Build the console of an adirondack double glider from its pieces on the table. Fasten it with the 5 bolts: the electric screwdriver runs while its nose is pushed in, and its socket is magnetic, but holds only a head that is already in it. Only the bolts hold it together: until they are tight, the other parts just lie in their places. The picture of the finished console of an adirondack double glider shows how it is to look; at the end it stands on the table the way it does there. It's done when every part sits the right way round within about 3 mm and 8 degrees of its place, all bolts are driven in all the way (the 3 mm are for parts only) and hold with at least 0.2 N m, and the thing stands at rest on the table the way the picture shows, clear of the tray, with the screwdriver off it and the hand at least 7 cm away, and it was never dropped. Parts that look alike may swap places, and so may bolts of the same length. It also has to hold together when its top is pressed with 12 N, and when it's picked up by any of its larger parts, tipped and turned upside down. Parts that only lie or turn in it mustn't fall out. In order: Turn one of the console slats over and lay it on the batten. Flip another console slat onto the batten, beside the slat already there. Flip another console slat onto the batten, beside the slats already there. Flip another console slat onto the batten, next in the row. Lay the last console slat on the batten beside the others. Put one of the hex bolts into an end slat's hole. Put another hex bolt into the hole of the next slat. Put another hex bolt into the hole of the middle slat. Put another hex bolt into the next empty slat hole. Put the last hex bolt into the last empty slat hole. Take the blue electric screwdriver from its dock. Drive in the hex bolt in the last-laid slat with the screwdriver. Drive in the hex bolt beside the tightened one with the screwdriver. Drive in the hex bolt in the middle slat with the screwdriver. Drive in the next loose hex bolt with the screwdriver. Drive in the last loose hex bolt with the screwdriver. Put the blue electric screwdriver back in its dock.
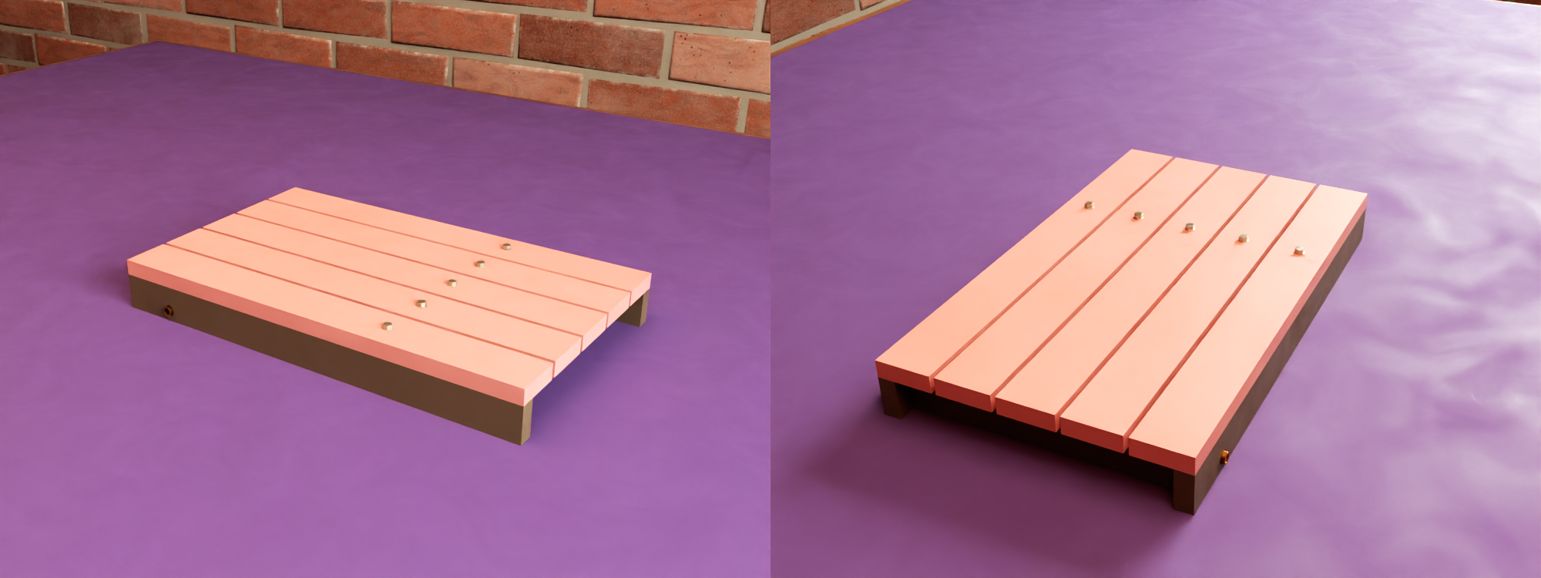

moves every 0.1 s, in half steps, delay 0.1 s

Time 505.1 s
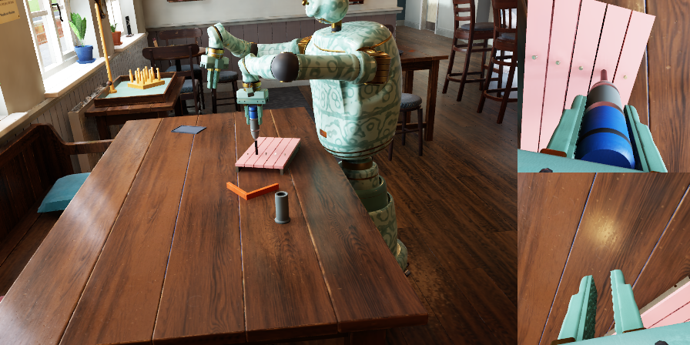C523 R442604736480598493576520562016e486580797 L486628677500600501404500529035e515564611

hold
hold
hold
hold
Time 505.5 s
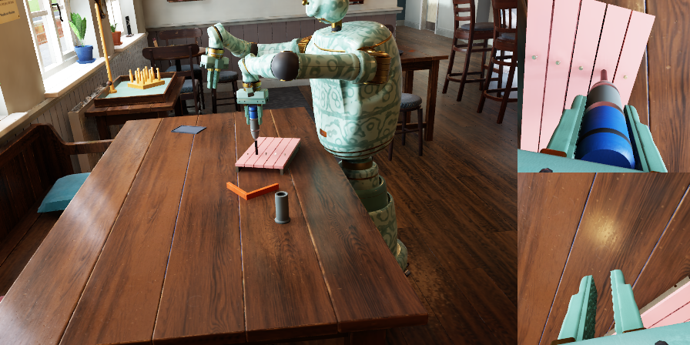C523 R442604736480598493576520562016e486580797 L486628677500600500404500529035e516563612

hold
L501504498
L501500498
L500496500
L500494500
L502490501
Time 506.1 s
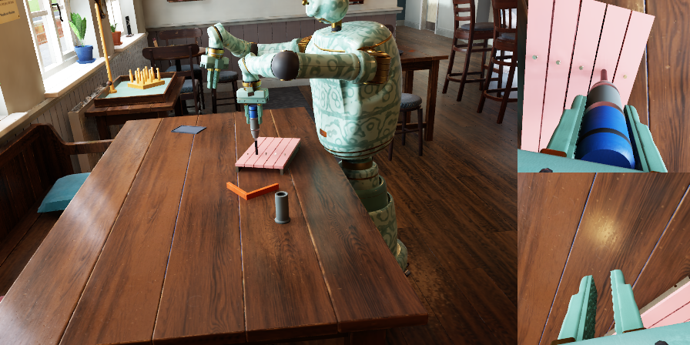C523 R442604736480598493576520562016e486580797 L486627677500600501404500529035e516563611

L503480500
L506468499
L525470494
L543480490
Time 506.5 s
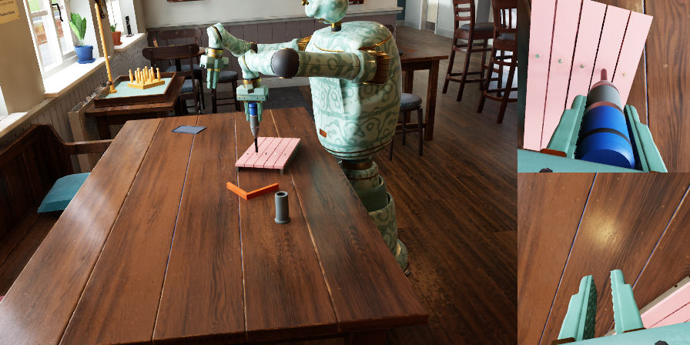C523 R442604736480598493576520562016e486580797 L487624677500600501404500529035e516560611

L545494487
L536504489
L521506496
hold
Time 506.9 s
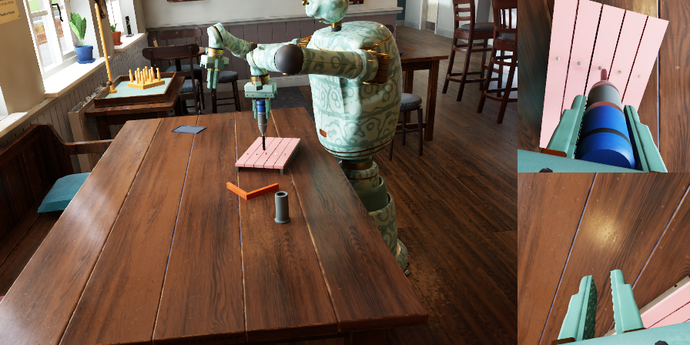C523 R442604736480598493576520562016e486580797 L495623675500600501404499529035e518558607

hold
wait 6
L501498498
L501502498
L501506498
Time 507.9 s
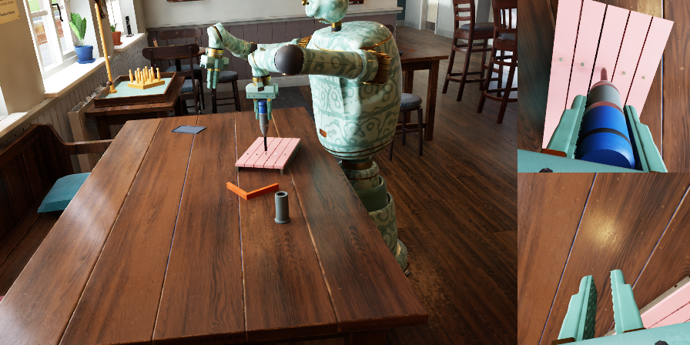C523 R442604736480598493576520562016e486580797 L495623675500600501404500529035e519558607

L501508498
L501508498
L501506498
L502508501
